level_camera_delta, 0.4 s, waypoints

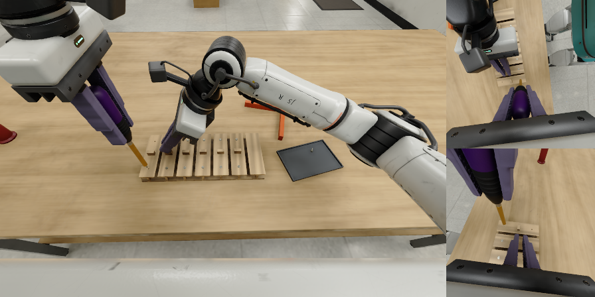R -142 368 271, -56 83 0, 0 0 100, 11. L -185 248 217, 0 100 1, 0 1 -100, 31. Base. Camera 425, 0 82 58, 100 0 0

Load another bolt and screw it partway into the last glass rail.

R501502500500500499500 L501504500500500500469 B500500500
